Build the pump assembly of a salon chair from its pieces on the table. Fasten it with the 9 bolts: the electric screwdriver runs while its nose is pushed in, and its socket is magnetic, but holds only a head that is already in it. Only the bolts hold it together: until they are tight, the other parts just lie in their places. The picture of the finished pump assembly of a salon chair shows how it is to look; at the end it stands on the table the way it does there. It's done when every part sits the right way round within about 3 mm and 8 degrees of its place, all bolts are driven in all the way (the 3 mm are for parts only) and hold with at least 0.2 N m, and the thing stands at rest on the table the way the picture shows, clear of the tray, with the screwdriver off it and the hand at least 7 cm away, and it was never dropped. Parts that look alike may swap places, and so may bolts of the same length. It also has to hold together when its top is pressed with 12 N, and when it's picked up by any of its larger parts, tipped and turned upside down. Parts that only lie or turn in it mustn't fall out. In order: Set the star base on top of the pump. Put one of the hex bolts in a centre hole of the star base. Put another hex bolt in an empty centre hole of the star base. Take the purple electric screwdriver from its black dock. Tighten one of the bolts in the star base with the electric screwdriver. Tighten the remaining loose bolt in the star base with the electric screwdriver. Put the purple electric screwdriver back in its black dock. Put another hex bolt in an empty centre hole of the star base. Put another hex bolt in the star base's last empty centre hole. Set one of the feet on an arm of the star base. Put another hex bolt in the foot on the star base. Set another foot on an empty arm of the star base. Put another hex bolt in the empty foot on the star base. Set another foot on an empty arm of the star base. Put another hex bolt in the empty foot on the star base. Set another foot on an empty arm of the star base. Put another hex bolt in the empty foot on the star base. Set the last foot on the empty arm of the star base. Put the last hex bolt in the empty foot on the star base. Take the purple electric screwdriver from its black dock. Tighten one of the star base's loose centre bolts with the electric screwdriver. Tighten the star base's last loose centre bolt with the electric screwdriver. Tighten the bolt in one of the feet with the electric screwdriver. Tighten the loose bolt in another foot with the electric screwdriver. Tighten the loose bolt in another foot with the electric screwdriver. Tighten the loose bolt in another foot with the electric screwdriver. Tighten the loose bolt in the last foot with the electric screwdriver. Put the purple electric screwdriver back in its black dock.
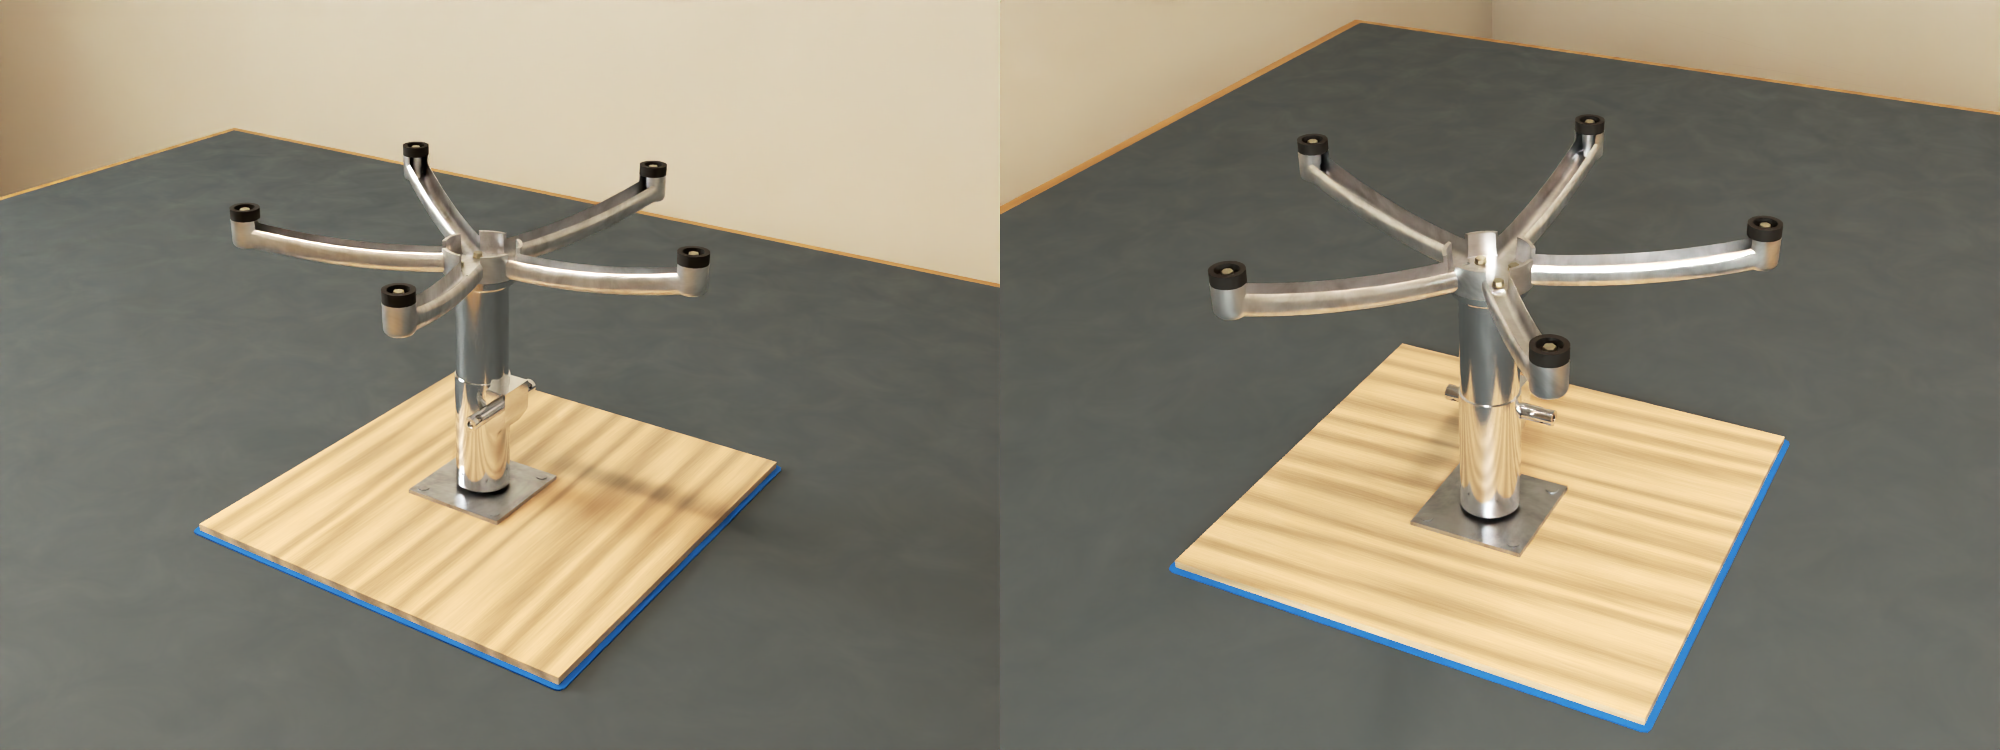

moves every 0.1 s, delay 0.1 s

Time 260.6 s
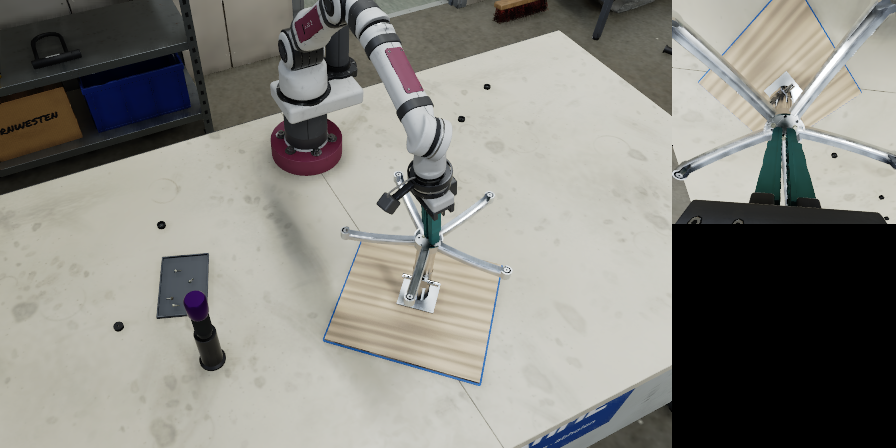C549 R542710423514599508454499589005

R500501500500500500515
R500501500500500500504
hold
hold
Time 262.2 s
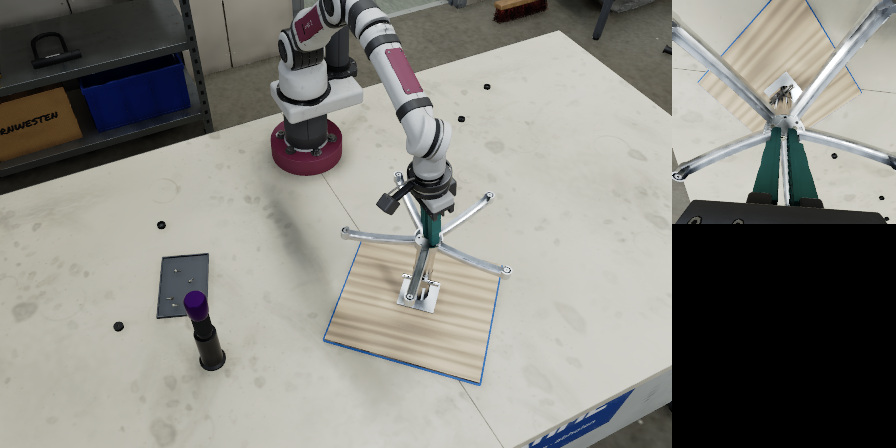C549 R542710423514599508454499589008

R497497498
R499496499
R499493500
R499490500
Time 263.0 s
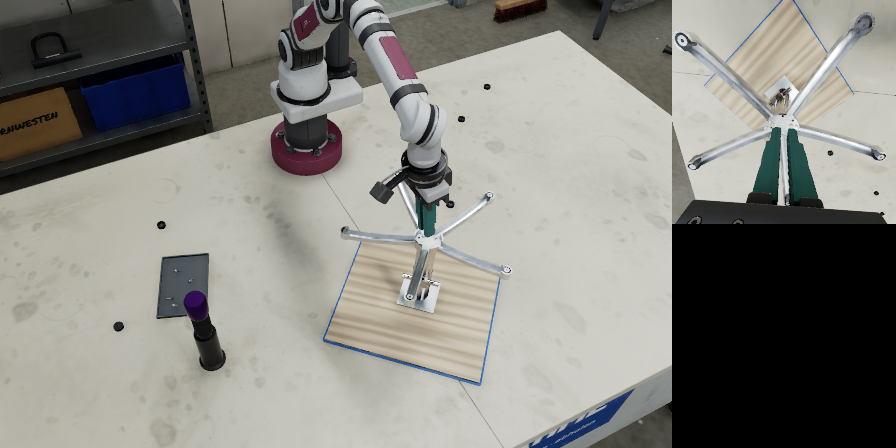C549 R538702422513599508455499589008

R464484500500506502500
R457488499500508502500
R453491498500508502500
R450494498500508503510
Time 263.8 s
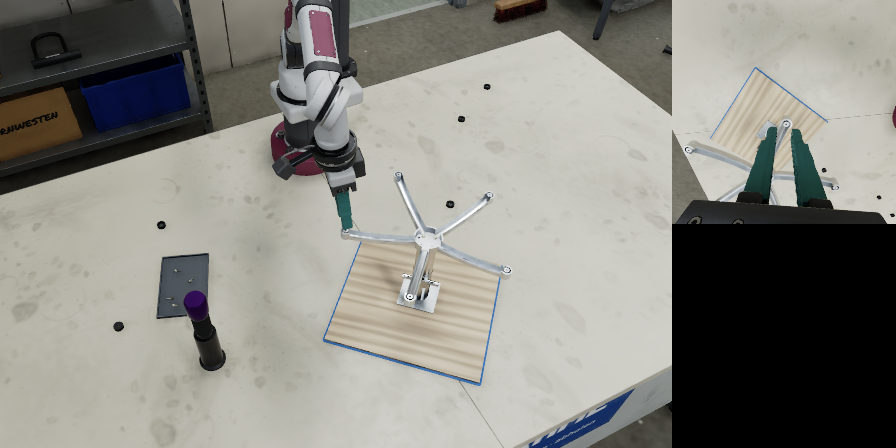C549 R501696421511599504476499597018

R454521501500508502500
R455524499500507502500
R455526498500507503500
R456527498500508503500
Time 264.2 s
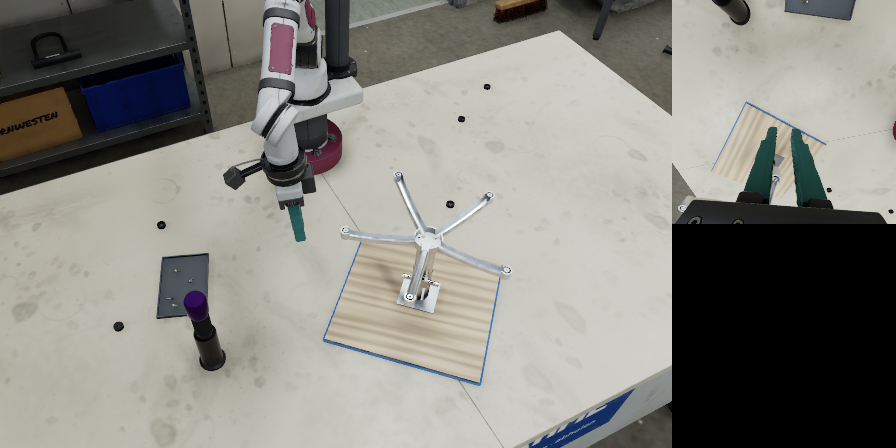C549 R482705421509600503487498599018

R457526498500508503500
R457526499500507503500
R457527499499507503500
R456527499499508503500
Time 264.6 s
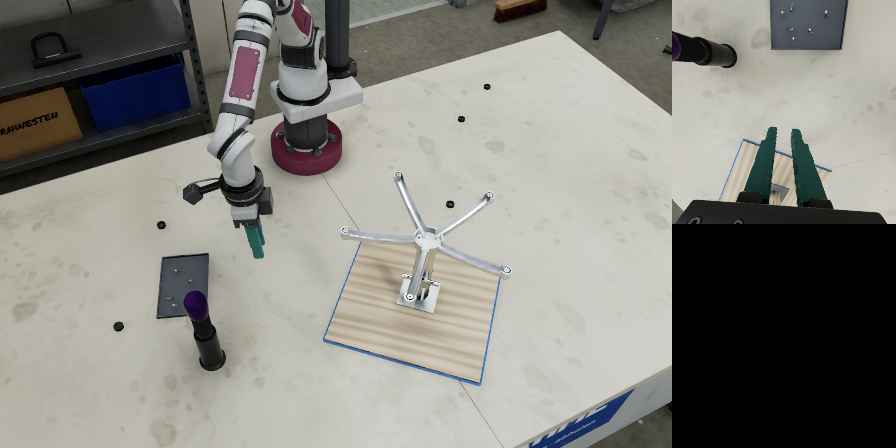C549 R464716420507600502498498600018

R455527498499508502500
R455526498499507502500
R456526498500507503500
R457526499500508503500
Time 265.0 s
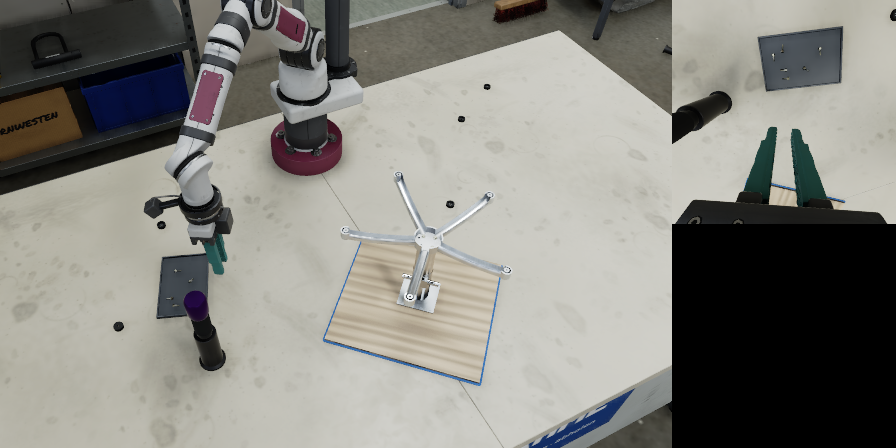C549 R445727420505600501509499600018

R457526499499508503500
R458525499499507503500
R463526499499506503500
R469526499499505502500
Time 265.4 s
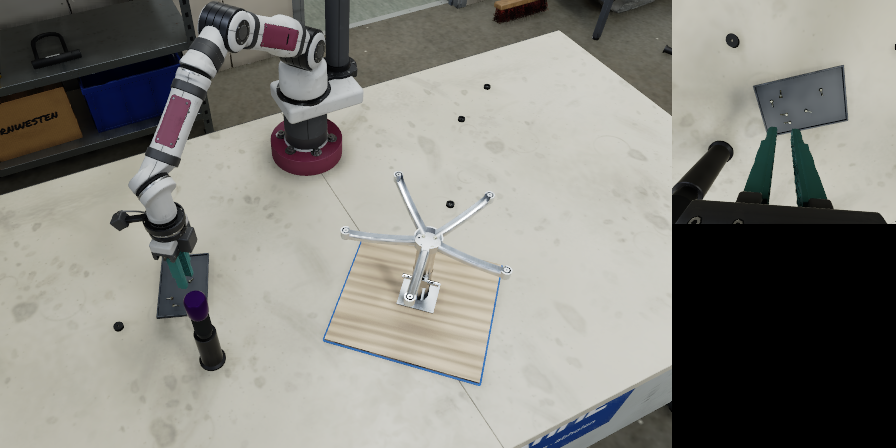C549 R427738419502600501520499598018

R477523499499504502500
R485518499500503502500
R492512499
R497507499
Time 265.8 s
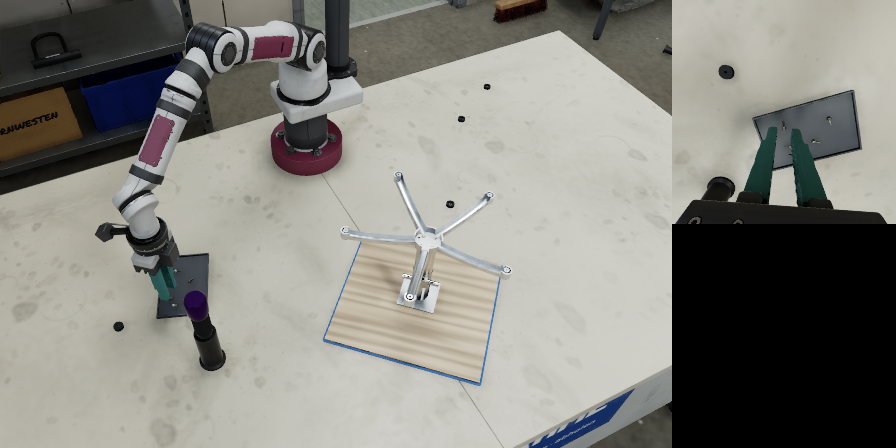C549 R419747419501600501525499597018

R500504500499500500500
R500502500
hold
hold
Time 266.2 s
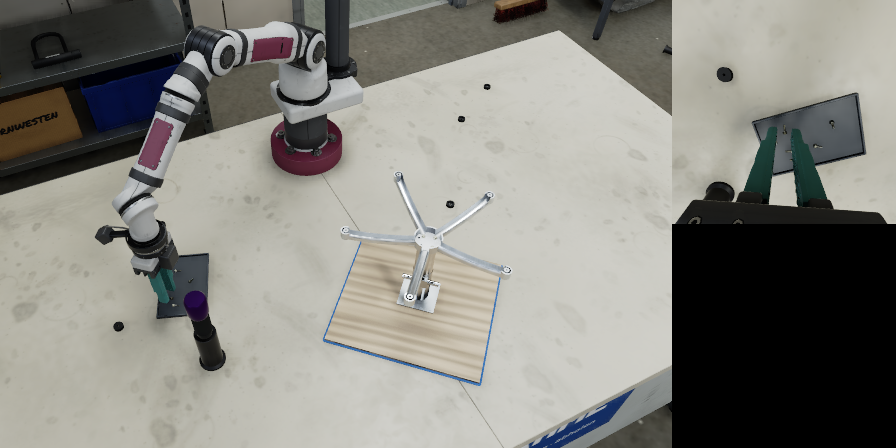C549 R418748419501600500525500597018

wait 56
R500500500500500500493
R500501500
R500502500
R500503501
R499504501
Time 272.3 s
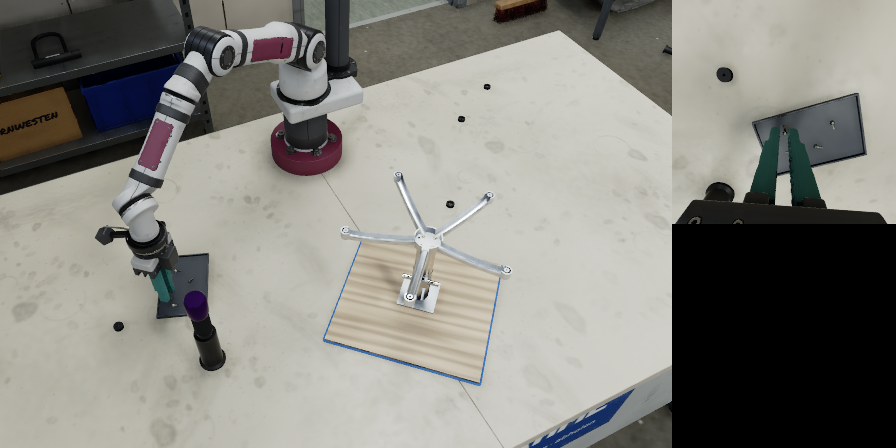C549 R418748419500600500525500597011

R499506501
R500507501
R500506501
R500504501
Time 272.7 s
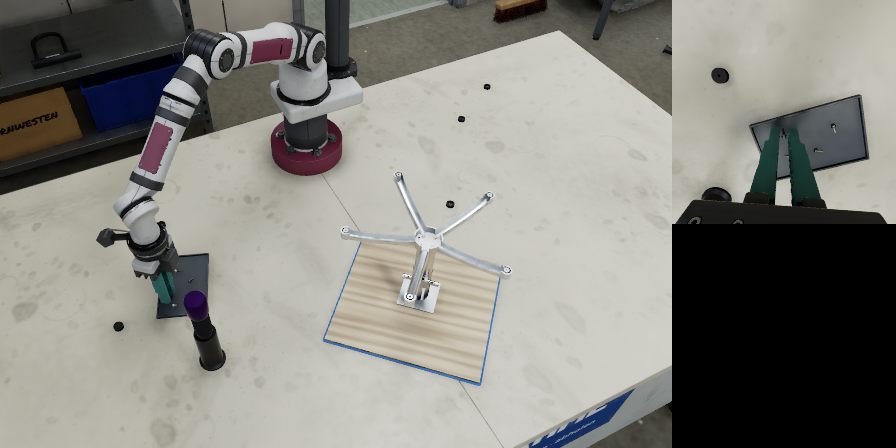C549 R418751419500600500525500597011

R500502500
R500501500
hold
R500501499
hold
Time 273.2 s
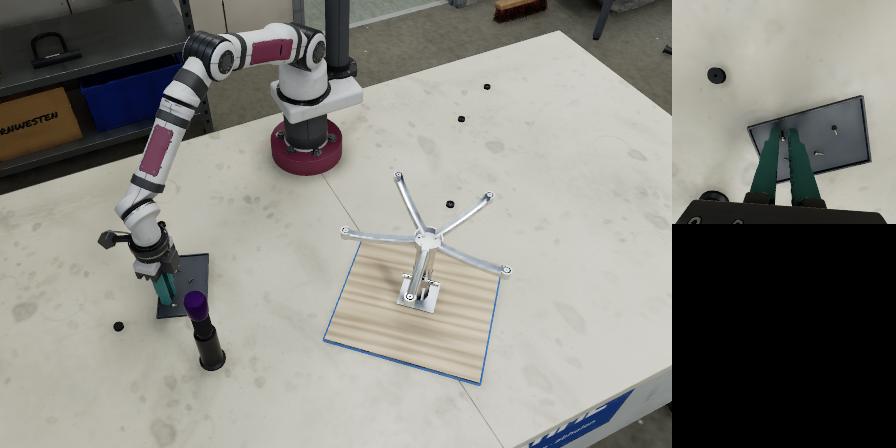C549 R418752419500600500525500597011

hold
hold
R500500500500500500496
hold
hold
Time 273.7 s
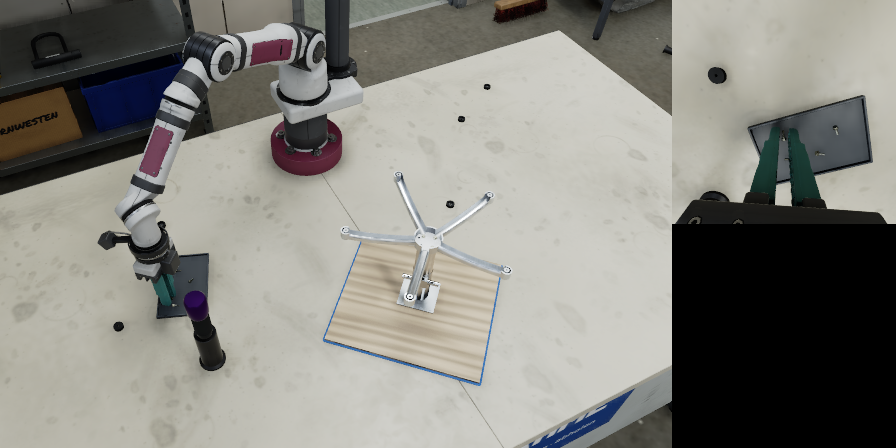C549 R418752419500600500525500597008

R500500500500500500497
hold
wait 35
R500499500
R501498500
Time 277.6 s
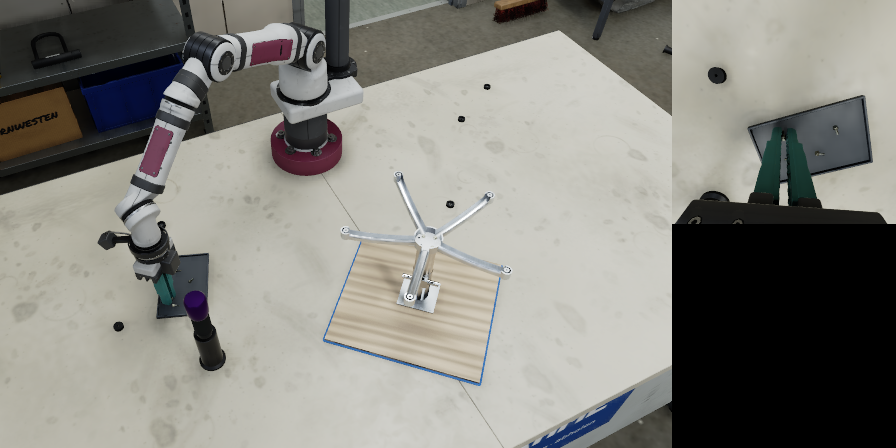C549 R418752419500600500525500597006

R500496501500498500500
R499495502500496500500
R498495503500494500500
R498496503500492500500
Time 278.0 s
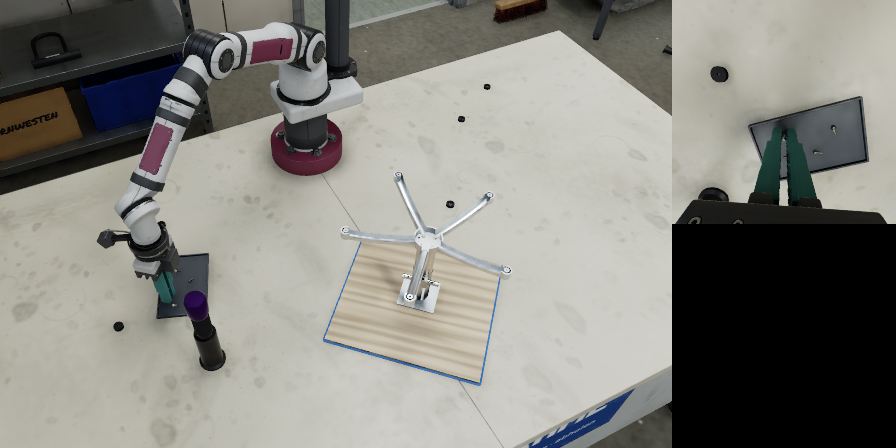C549 R418751420500600500523500597006

R498499504500491500500
R498502504500492500500
R499504503500495500500
R499505501
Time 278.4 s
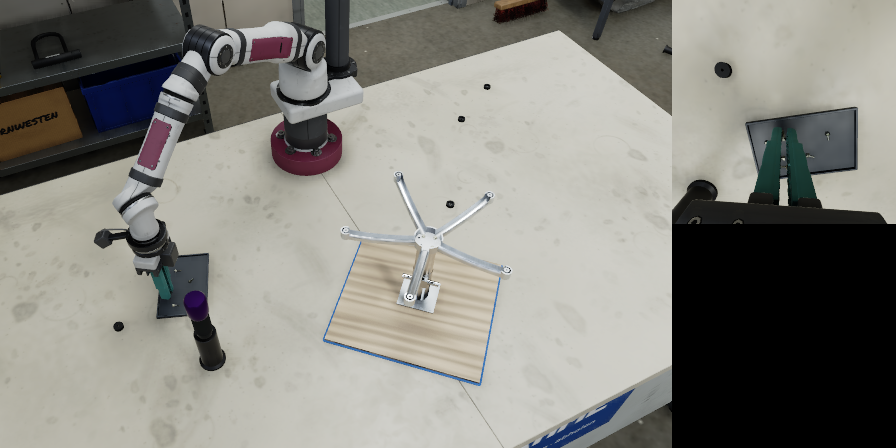C549 R417750421500600500511500599006

R500504500
R500502500
R500501500
R500501500
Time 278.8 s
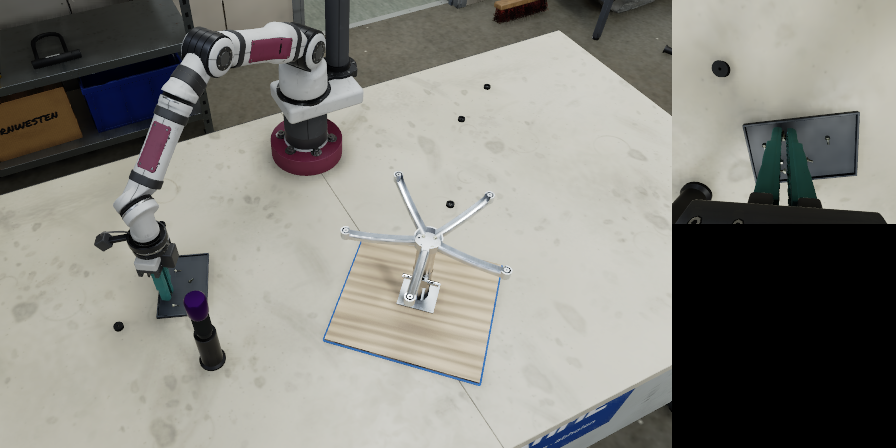C549 R417752421500600500509500600006

hold
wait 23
R500500500500500500505
hold
hold
